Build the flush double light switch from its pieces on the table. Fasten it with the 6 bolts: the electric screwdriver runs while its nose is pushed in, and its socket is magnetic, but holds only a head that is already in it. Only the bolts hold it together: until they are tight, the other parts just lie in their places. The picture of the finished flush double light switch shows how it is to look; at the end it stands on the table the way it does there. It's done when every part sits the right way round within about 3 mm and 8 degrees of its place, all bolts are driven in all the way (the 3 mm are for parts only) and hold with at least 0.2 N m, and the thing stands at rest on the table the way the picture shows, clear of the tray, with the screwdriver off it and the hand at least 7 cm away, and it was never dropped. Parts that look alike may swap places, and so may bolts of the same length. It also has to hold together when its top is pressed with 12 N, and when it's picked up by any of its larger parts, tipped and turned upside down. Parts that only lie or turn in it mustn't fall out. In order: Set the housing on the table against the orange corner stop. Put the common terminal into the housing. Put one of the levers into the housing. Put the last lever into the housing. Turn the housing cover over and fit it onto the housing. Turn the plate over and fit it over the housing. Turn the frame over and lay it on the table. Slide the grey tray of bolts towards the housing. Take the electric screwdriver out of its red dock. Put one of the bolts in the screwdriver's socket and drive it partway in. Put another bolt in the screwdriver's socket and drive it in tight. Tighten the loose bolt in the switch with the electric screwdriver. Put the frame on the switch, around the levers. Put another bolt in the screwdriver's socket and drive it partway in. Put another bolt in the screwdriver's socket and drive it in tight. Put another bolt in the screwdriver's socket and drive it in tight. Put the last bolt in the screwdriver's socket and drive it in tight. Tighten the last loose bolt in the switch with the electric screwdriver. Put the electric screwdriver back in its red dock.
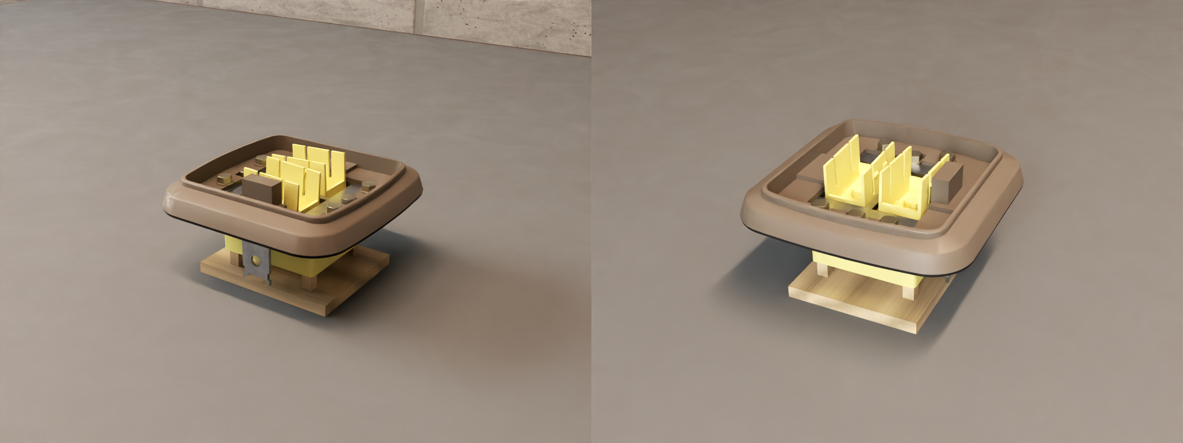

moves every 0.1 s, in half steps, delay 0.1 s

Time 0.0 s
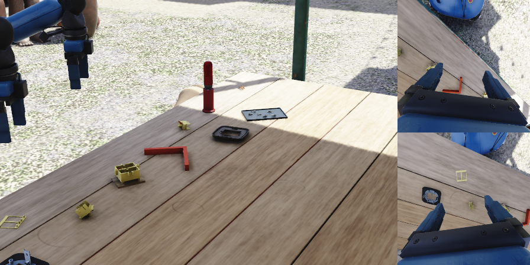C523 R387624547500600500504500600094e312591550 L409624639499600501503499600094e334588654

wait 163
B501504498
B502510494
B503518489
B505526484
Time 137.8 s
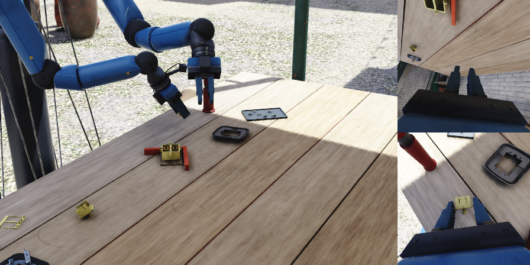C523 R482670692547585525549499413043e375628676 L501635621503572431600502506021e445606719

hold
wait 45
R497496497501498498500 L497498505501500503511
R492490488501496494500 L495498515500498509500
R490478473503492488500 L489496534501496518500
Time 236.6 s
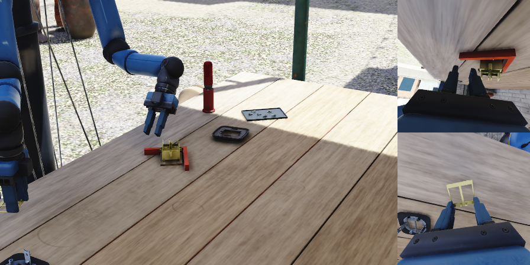C523 R384671546500600500514500599045e360615623 L459668645472571435592501462028e422628743

R527480532489488477500 L495476487517490521500
R541472545485484466500 L495464482521484530500
R549464556480480458500 L493454477526480539500
R555458563478476452500 L489450475531478543500
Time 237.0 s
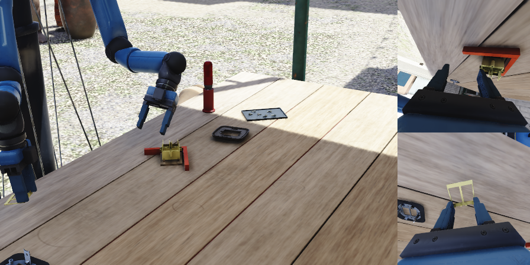C523 R391666554521597491504509600045e355624637 L458662641465574442593523473066e428624735

R558456566478476452500 L490446473533478544500
R559456567477476450500 L488446473533478544500
R558456566477474450500 L489446471531478543500
R554454569477474450500 L489444471531478543500
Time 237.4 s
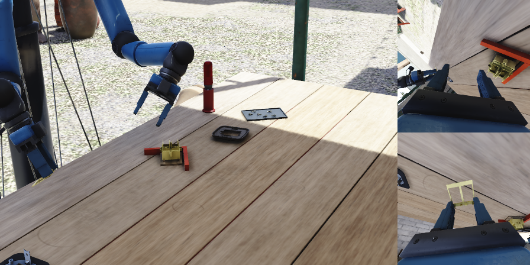C523 R404657569556581482492527596045e349631655 L455650635449572453582557498066e436615724

R554452569477476450500 L492442470531478543500
R553452571477476450500 L492440470533476544500
R553450571477476450500 L490440469533476544500
R551450570477476450500 L490440469531478543500
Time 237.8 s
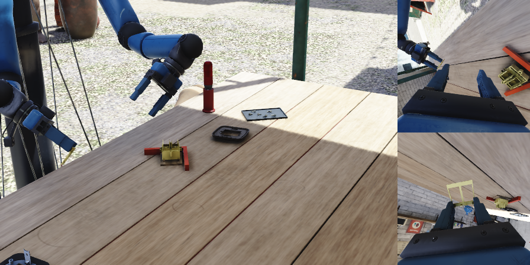C523 R415647584584551484488547588045e345633671 L453637628434563459557577528066e443604714

R551450572475476449500 L490442469529478542500
R547450575475476449500 L492446470528478539500
R544448576477476450500 L493454477524482533500
R542448577476476452500 L495464482517488525500
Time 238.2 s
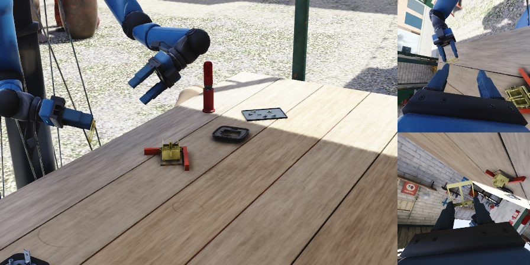C523 R425637598598519493493563577045e342633678 L452626622424552460529581551066e447597709

R542450577476476452500 L498480490510492516500
R539454573480476453500 L500492496
R533462562483480461500
R525470547485484471500 L500500500500500500500
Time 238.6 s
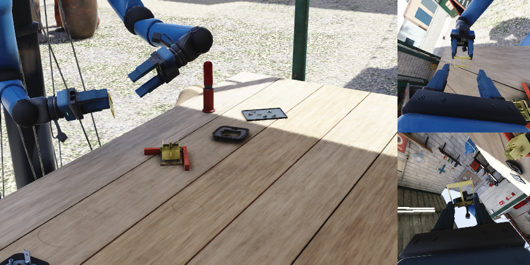C523 R435626615598483511506576565045e341633680 L451621620420545460515579560066e448593707

R513482528491490482500
R507492514495496491500
hold
hold
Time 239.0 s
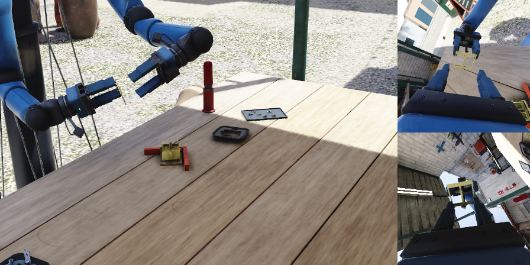C523 R439622622593469521513579559045e342633678 L451621620420545460514579560066e448593707

hold
hold
R500498500
hold
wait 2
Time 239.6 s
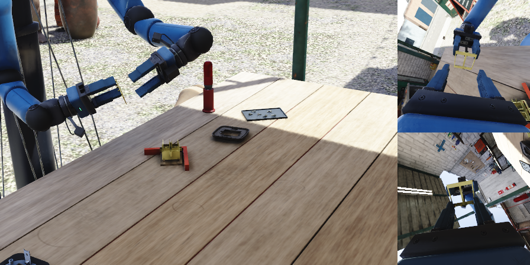C523 R439622622593469521513579559045e342633678 L451621620420545460515579560066e448593707

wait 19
L498500499
L495502497
L488508497
L479512493
L475514488
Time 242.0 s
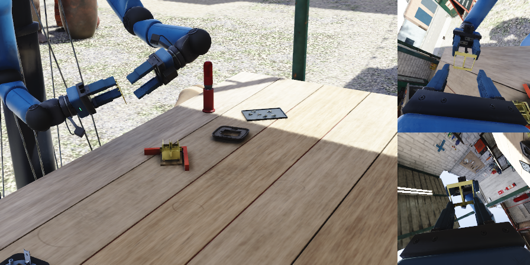C523 R439622622593469521513579559045e342633678 L449623619420545460515579560066e447594707

L475514488
L476512489
L483508490
L490506493
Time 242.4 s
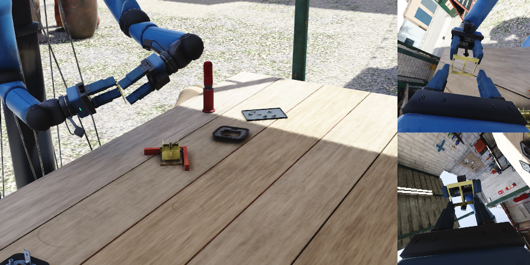C523 R439621622593469521513579559045e342633678 L443626616420545460515579560066e444595705

hold
hold
L500500500499500502460
L500500500499500502460
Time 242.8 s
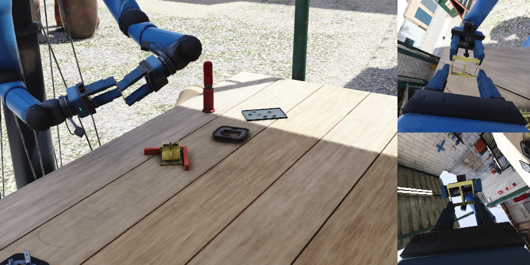C523 R439622622593469521513579559045e342633678 L443626616420545460514579560066e444595705

L500500500500500500460
hold
hold
R498498499501500498500 L499500502502500501460
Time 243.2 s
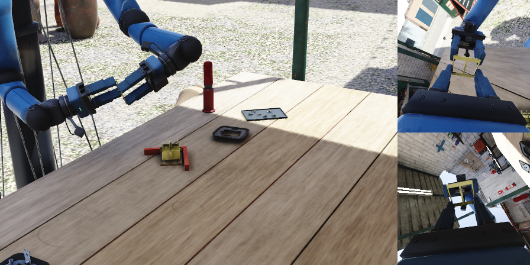C523 R439622622593469521513579559045e342633678 L443626616420545459514579559053e444595705

L501500503500500500490
L501500503500500500490
L501500503500500500490
hold
hold
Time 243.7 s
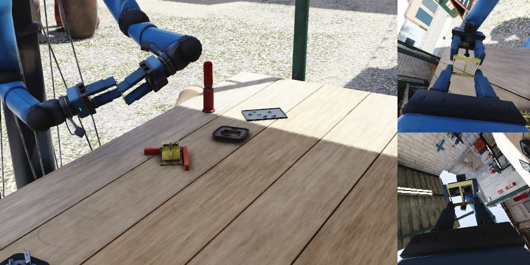C523 R439622623593469521513579560045e342633678 L443626616420545459514579560053e444595705

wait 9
R501498498500500500515
R501498498500500500511
R498500499
hold
R497502501
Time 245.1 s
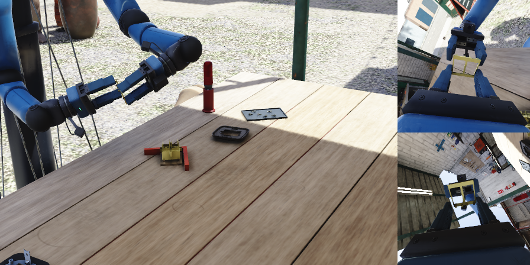C523 R439622622593469521513579560056e342633678 L443626616420545460514579560053e444595705

R492504498
R479508497
R467512496
R461514493
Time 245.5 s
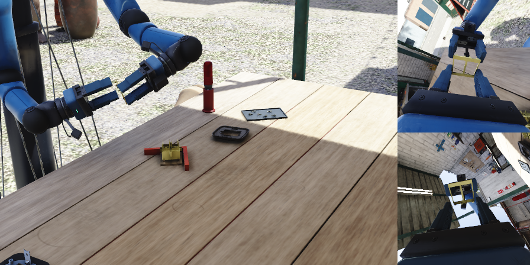C523 R435623622593469521513579560056e342633678 L443626616420545460514579560053e444595705

R466512493
R474508495
R486504498
hold
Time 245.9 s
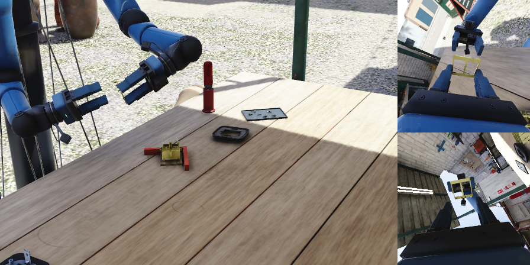C523 R428625620593469521513579560056e341633680 L443626616420545460514579560053e444595705

hold
hold
R500500500
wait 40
R503502499501500503500 L502502501500502496500
R507510494506500507500 L505506503500506491500
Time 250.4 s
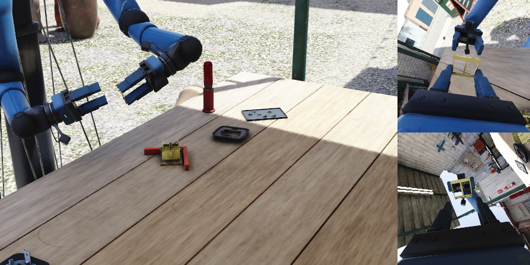C523 R429626620593470521512579560056e341633680 L443627616421546460515579560053e444595705

R516522490510498516500 L513516506497510483500
R530536483518498528500 L522530510496514472500
R544550476524496538500 L531540514494520460500
R554558474527494546500 L538546518494524451500
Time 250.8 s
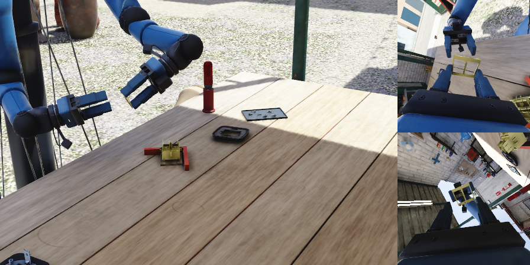C523 R434632617596482520499573568056e342633678 L447631618426557465533576555053e445593704

R562562476530496549500 L543550517493526448500
R567560478532496550500 L543552516493526448500
R572556483532494550500 L544550514493526448500
R578554483530496549500 L548548516494526446500
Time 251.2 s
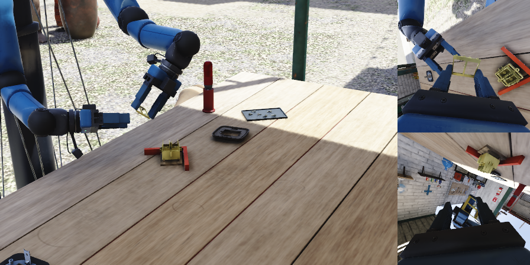C523 R450647612595517525470546584056e351632664 L457644622450583475573556539053e443594703

R582552485530496549500 L547548517494526446500
R583548488530494549500 L545546517493526448500
R575542491527496546500 L545544517492526450500
R562532494521496536500 L544544514491524452500
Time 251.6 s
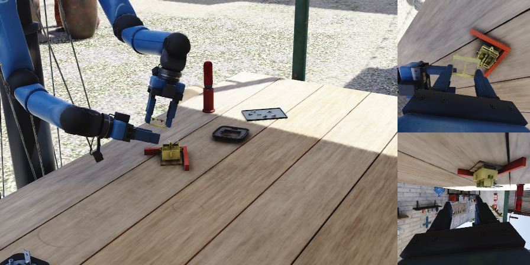C523 R468658609583543535456512589056e367626649 L468655626481596478595523519053e437602707

R545520494515498525500 L537540511492520459500
R523510498509500515500 L525536507496514470500
R509504500 L514532504498510481500
R503500499499500502500 L504526502498504490500
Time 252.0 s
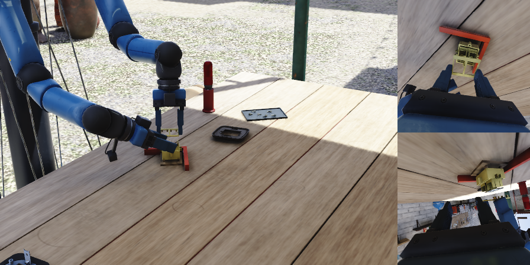C523 R475661608577550539454500589056e374622643 L474662627500597476600502507052e434607711

L502516501
hold
hold
hold
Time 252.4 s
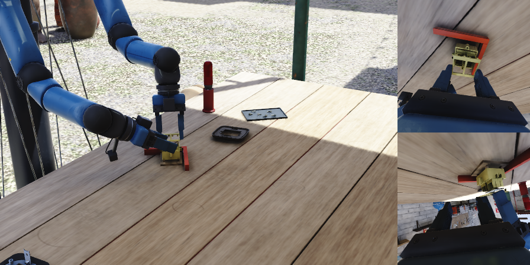C523 R475661608577551539454500589056e375621643 L474665627502597475600499506052e433608712

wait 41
L497500501
L497502501500502500500
L498504499
L498506499
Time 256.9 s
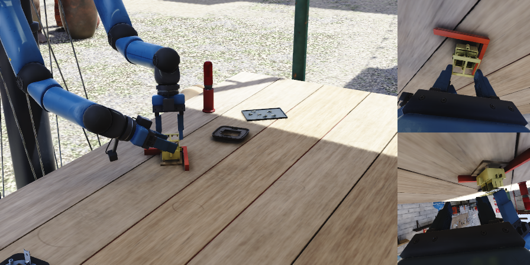C523 R475661608577551539454500589056e375621643 L474666627502597475600499505052e433608712

L496506498
L497510501
L499510502
L499510502
